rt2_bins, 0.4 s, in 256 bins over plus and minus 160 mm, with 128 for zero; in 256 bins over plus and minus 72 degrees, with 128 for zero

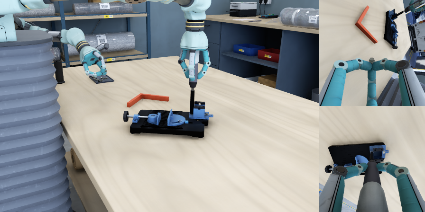R 623 -267 169, -1 0 -100, 34 -94 0, 22, tips 0 -19 145, 16 11 146, -16 9 146. L 434 146 107, 25 -78 -57, 21 -53 82, 1, tips 0 8 133, 8 -5 133, -7 -4 132. Base. Camera 49 -1140 438, 43 84 -34, 89 -46 -1

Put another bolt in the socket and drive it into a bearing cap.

0 128 128 150 128 128 128 242 128 128 128 128 128 128 128 128 128 127 128 128 128 128 128 255 128 128 128 128 128 128 128 128 128 128 128 128
